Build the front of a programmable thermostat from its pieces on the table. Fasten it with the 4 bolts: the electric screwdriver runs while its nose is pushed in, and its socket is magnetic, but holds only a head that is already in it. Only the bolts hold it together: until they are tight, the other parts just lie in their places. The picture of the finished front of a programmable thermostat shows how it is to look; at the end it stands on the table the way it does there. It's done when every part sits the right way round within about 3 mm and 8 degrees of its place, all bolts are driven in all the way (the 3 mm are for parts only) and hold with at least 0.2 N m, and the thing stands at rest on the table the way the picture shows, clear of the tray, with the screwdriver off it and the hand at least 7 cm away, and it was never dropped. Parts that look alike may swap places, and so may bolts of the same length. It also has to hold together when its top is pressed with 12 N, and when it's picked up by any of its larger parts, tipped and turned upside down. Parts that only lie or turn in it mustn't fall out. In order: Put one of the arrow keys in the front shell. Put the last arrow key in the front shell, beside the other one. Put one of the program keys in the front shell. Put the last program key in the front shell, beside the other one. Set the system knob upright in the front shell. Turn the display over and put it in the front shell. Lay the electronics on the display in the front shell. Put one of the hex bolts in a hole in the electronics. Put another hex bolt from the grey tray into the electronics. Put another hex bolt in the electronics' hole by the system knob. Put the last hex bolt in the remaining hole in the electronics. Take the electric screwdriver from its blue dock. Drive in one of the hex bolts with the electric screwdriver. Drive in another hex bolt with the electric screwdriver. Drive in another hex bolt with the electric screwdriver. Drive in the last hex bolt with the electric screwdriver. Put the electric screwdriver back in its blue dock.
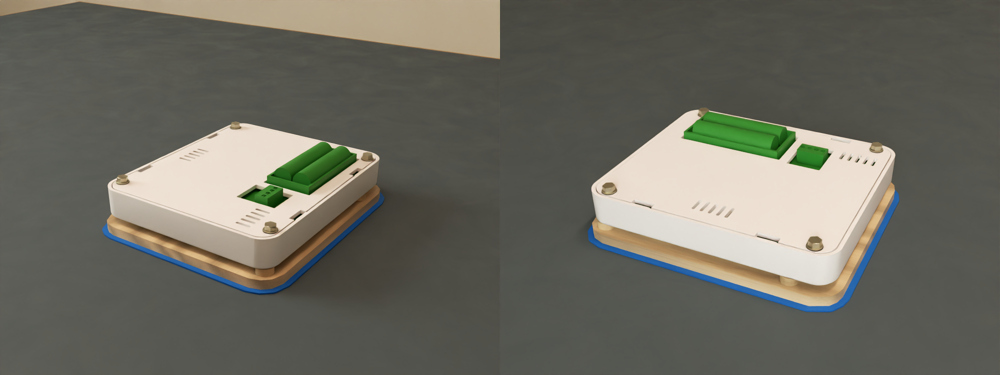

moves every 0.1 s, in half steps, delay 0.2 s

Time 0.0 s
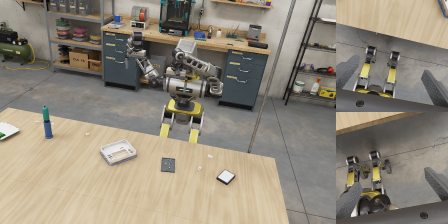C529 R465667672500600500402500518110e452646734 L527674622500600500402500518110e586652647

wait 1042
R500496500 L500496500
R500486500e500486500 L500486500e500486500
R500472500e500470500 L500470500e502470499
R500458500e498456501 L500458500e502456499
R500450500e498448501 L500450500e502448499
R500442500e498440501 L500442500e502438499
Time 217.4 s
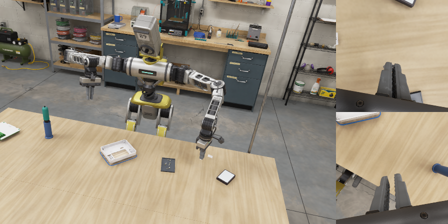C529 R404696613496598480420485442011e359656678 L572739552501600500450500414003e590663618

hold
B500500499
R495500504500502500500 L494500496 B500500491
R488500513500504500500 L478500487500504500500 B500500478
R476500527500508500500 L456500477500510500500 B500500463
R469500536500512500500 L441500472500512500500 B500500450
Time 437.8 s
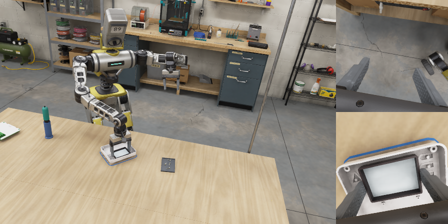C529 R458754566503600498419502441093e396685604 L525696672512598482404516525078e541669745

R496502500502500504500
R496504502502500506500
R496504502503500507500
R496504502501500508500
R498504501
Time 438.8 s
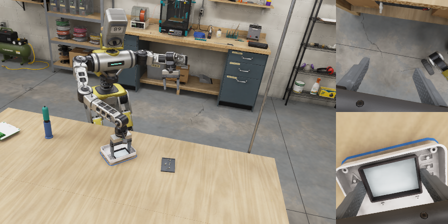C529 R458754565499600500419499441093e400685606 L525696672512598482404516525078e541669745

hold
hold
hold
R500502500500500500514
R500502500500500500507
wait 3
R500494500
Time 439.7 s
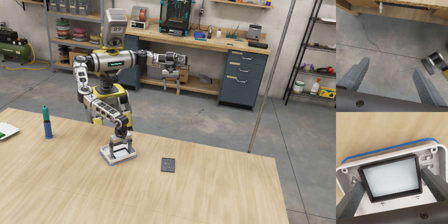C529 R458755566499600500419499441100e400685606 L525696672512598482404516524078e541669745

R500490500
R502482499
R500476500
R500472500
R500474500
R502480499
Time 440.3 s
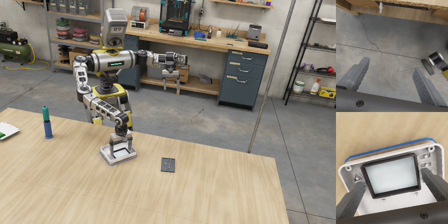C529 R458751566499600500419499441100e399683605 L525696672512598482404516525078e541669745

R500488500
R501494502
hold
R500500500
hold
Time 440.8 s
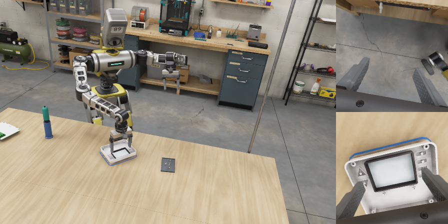C529 R458747566499600500419499441100e398681604 L525696672512598482404516525078e541669745

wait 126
R500496500
R501488502
R500480500
R500476500
R499476498
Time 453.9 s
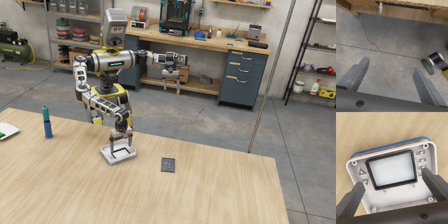C529 R458744566499600500419499441100e398681604 L525696672512598482404516525078e541669745

R499478498
R500482500
R500490500
hold
hold
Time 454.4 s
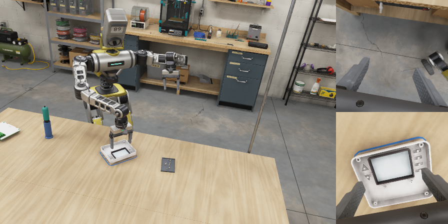C529 R458740566499600500419499441100e397678603 L525696672512598482404516525078e541669745

hold
B500500499
R493500499 L498500496 B500500491
R478500494500504500500 L493500483500504500500 B500500477
R454502486500510500500 L484500466500510500500 B500500462
R438502486500512500500 L479500454500512500500 B500500449
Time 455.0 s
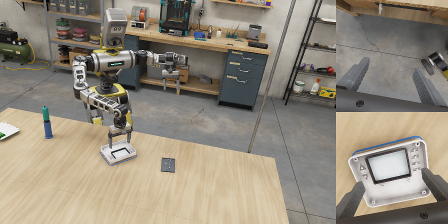C529 R448739563499600499415499447100e392678603 L522696665510598481406516531078e542669739

R435500490500512500500e438494491 L478500455500512500500 B500500438
R441500494500510500500 L476498462500510500500 B500500431
R452500498502508499500 L478500472500508500500 B500500427
R468500502502506499500 L484500483499506498500 B500500427
R486500503 L493500492 B500500430
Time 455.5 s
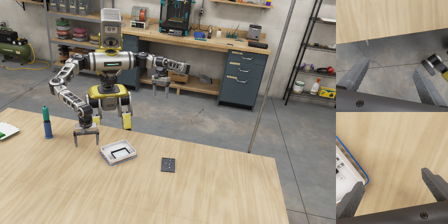C529 R396740560499600500403499478100e353678612 L500696632503598479421515560078e542671697

R503500501501500502500 L503500501500500500500 B500500436
R518500497501496502500 L512500508500496500500 B500500446
R536500492500494500500 L522500517500494500500 B500500458
R549500487500492500500 L531500524498490501500 B500500473
R560498484500488500500 L540500529498488501500 B500500488
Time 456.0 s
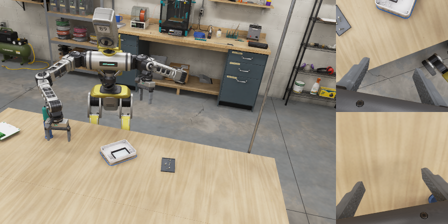C529 R369740566499600501400499496100e334678628 L484696618500598479434516573078e536670671

R566498482498486501500 L541500533501488502500
R557500486498490501500 L535500529501490502500
R537500489500494500500 L522500517500494500500
R516500496 L509500507
R506500498500498500500 L502500504502498499500
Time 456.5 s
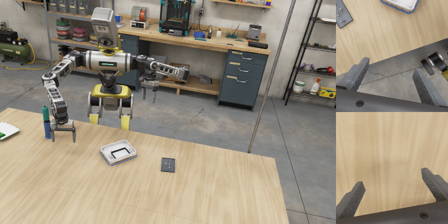C529 R381740563499600500401499488100e346679625 L491696623501598478428516568078e540670680

hold
R502500499 L500500500
hold
hold
hold
hold
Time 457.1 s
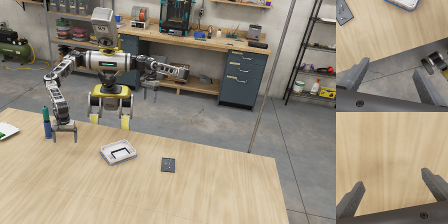C529 R381740563499600500401499487100e347678625 L492696624502598479428516567078e540670680

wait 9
R496498502500502500500
R486496503500508500500
R471492508500516500500
R451486513500526500500
R432482519500536500500
R416476521500546500500
R407474525500552500500
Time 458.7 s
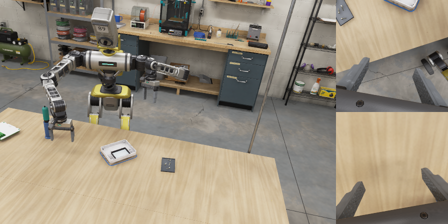C529 R371737565499600500400499506100e336678628 L492696624502598479428516567078e540670680

R405472526500554500500
R404474528500554500500e428484540
R401472527500554500500
R398472526500554500503
R399476523502554499500
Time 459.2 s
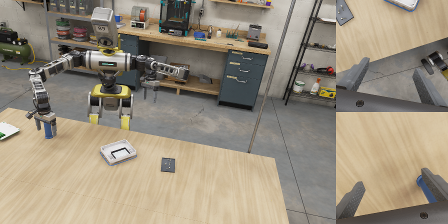C529 R349730572499600500412499548100e316675638 L492696624502598479428516567078e540669680

R399482523502552499491
R401492523500552500500
R402506525500554500489
R404518524500554500500
R404524524500554500490e471498535
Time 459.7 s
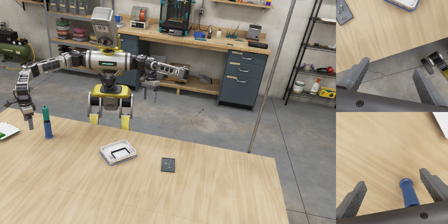C529 R322726578500600500446499584085e304673649 L492696624502598479428516567078e540669680

R406526523500554500500
R404528524500552500490
R403532526500552500500
R402532529500554500491
R405530528500554500500
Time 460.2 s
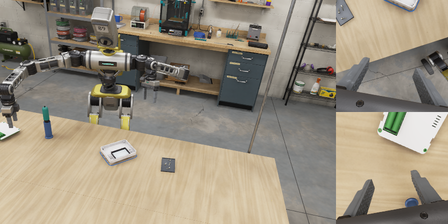C529 R294733585501600501498499600065e298674657 L492696624502598479428516567078e540669680

R410530523499550503493
R419534520499544503500
R435534516500534500497
R455532512500524500500
R473528507501516502500
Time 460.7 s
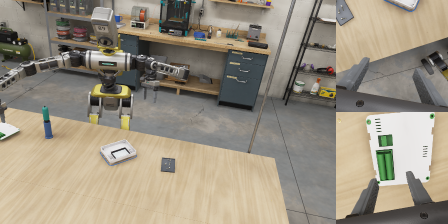C529 R271742591501600500540499592046e298677657 L491696624502598479428516567078e540669680

R486520503
R496512500
R499506498
hold
R500500500
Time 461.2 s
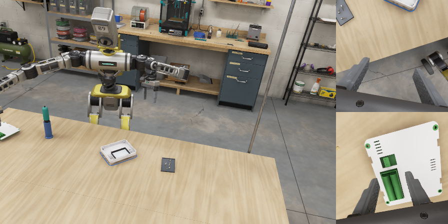C529 R268747592500600501546499589046e300679655 L492696624502598479428516567078e540669680

hold
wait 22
R500502500
R501506497
R504512494498498501500
R505520491
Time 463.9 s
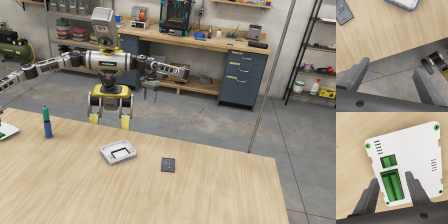C529 R268747592500600501546499589046e300680654 L492696624502598479428516567078e540669680

R505526491498498501500
R505528491498498501500
R501524493
R498516496
R499510498
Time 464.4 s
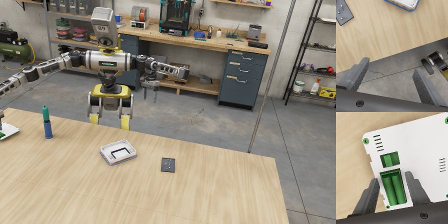C529 R269753590499600499545501590046e303683652 L492696624502598479428516567078e540669680

hold
R500502500
R500502500500498500480
hold
hold
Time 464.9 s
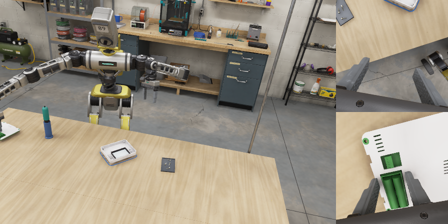C529 R269754589499600499544501590039e304683651 L492696624502598479428516567078e540669680

hold
hold
hold
R501502502500500500490
hold
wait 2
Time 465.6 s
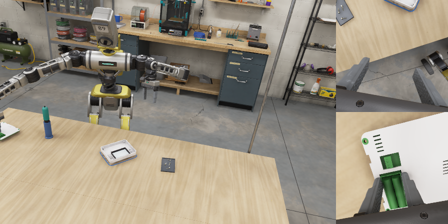C529 R269754590499600499544502590034e304683652 L492696624502598479428516567078e540669680

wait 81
R498500501
R498494501
R499480503
R499460503
R501438502
R502418499e482460514
R501408497
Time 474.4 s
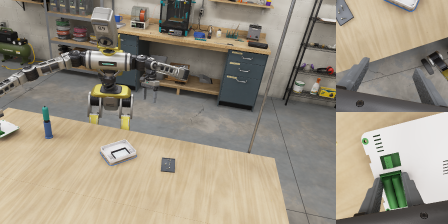C529 R268747590499600499544501590034e300680655 L491696624502598479428516567078e540669680

R501410497
R500422500
R500442500
R500462500
R500482500
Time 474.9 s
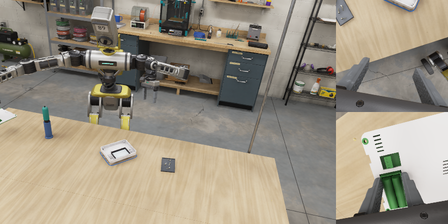C529 R268726590499600499544502590034e298671656 L491696624502598479428516567078e541669680

hold
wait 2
B500500501
R505498496 L503500503 B500500508
R518498482502496499500 L513500510500496500500 B500500520
R538496461502492499500 L526500522500492500500 B500500536
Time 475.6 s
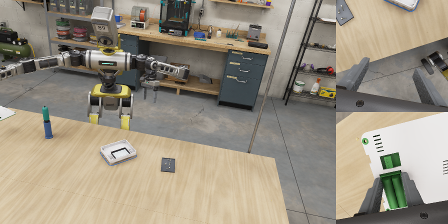C529 R269724589499600499544502590034e298671655 L492696624502598479428516567078e541669681

R554496446500488500500 L535502533500488500500 B500500549
R562496445500488500500 L535502538500488500500 B500500560
R558498453500490500500 L529500536500488500500 B500500568
R550498465501492502500 L524500531500490500500 B500500573
R538498476501492502500 L516500524 B500500574
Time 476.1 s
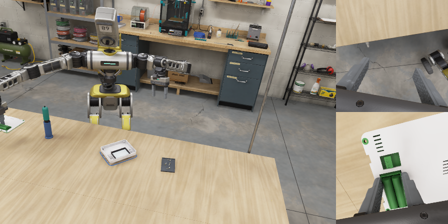C529 R304724557501600499520501598034e324670625 L511696646507598480413516547078e546667718

R521498489 L508500514500498500500 B500500572
R504496498 L502500504 B500500568
R485498506500504500500 L495500493500502500500 B500500560
R467498514500506500500 L492500480500504500500 B500500548
R447498517499508498500 L489498468500508500500 B500500535
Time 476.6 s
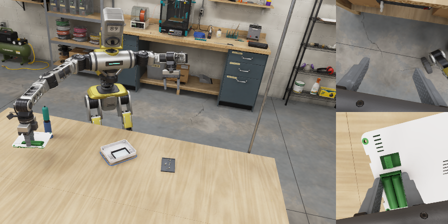C529 R356724531500600499490501599034e355670603 L528696678513598483403516519078e539666755

R429498522501510497500 L487498458500510500500 B500500521
R422500525502512499500 L485500452500512500500
R425500524502512499500 L486500454500512500500
R441498520502510499500 L488500464500510500500
R467496514 L492500480
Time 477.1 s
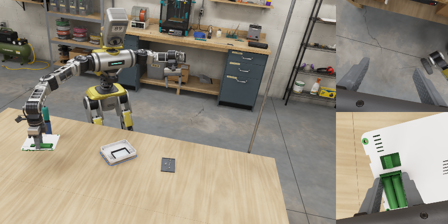C529 R357724531500600499490501599034e346671604 L528696678512598483403516519078e540669751

R488496507
R497498503501500502500 L501500497500500500500
hold
hold
R500498500
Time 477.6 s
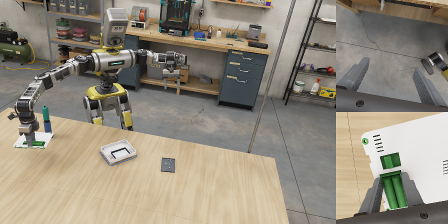C529 R350724533500600499493501600034e343671606 L526696674512598483404516522078e541669747

hold
hold
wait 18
R506498504500492500500
R515500505500484500500
R526502507503470501500
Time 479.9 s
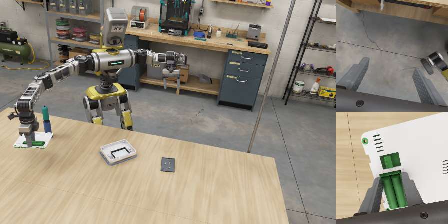C529 R350724534500600499491501600034e343672606 L526696674512598483404516522078e541669748

R539506510503458501500
R551510514500444500500
R556510516500434500500
R561508516503430501500
R562508516503430501500
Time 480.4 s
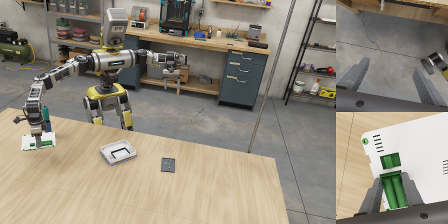C529 R363727537500600499445501583034e342673606 L526696674512598483404516522078e541669748

R562506516501428502500
R562506516500428500500
R564506515502430499500e517500493
R563508518503430501500
R563506518501428502500
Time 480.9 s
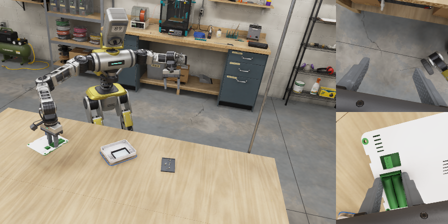C529 R380729541500600500405500532034e345675605 L526696674512598483404516522078e541669747

R565506517501428502500
R563506518500430500500
R561506518501430502500
R561506516501428502500
R561506516500428500500e529500491
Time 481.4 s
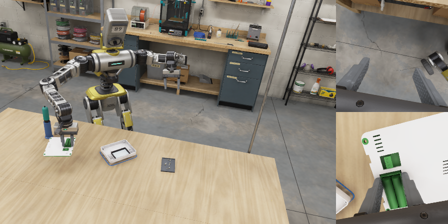C529 R395731545500600500404500473034e351676603 L526696674512598483404516522078e541670747

R561506516500428500500
R561508516498430501500
R564508515498430501500
R564510515501428502500
R562508516501428502500
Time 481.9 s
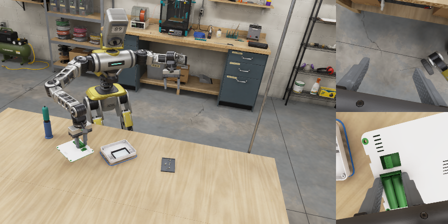C529 R413734550500600499446500416034e360678600 L526696674512598483404516522078e541670747

R561506516498428501500
R561506516498428501500e538496498
R561506516500430500500
R562506516500430500500
R562510516500430500500
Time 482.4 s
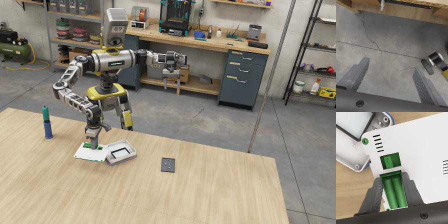C529 R428737553500600500503500400034e372678599 L526696674512598483404516522078e541669747

R555512514497436499500
R546516512497446499500
R533520508500460500500
R525520503500474500500
R513518501499486498500
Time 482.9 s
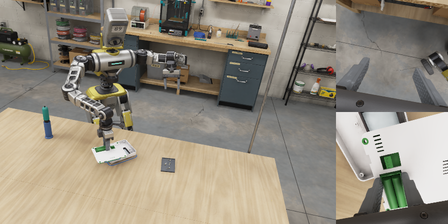C529 R442742557500600500556501417034e384680600 L526696674512598483404516522078e541669747

R503514503
R498506501498500501500
R500500500498500501500
hold
hold
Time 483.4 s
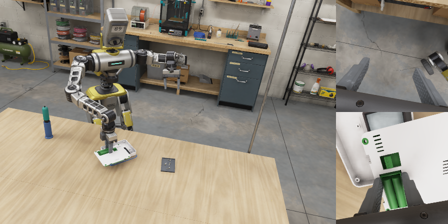C529 R443744557500600500559500420034e385682600 L526696674512598483404516522078e541669747

R500498500499500498500
hold
hold
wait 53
R502498506
R504496516497500499500
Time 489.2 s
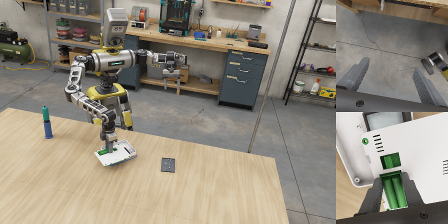C529 R443744557500600500559500420034e385682600 L526696674512598483404516522078e541669747

R507496534496500500500
R512498551494500500500e473498498
R515500563493500499500
R514500568493500499500
R511504558496500500500
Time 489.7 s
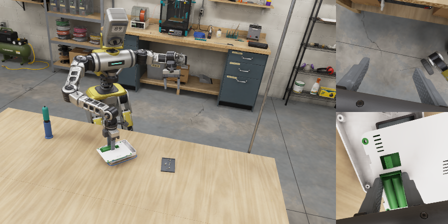C529 R446744569501600494559495420034e380682600 L526696674512598483404516522078e541669747

R510508541496500500500
R505510522498500501495
R499510509
R501508502503500501492
R500508500
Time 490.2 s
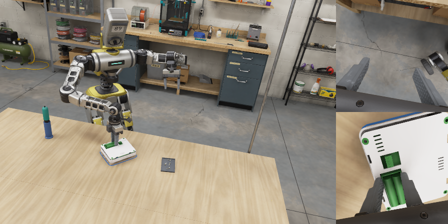C529 R447746577500600492559493420031e378684600 L526696674512598483404516522078e541669748

R500510500
R499512498
R500512500501500502500
R502510504
R502508506
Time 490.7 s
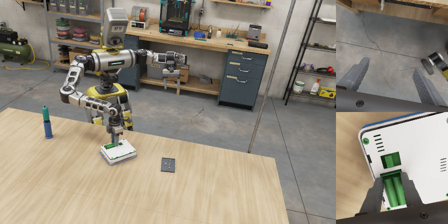C529 R447748577501600491559492420031e378685601 L526696675512598482404516522078e541669748

R504504505
R503506503502500499500
R503510501503500497490
R501514502504500494500
R498516501504500494503
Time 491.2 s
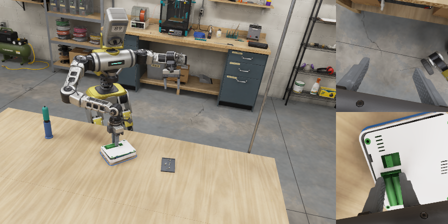C529 R448747577502600492559493419023e378685601 L526696675512598482404516522078e541669747

R500502500499500503500
hold
hold
hold
hold
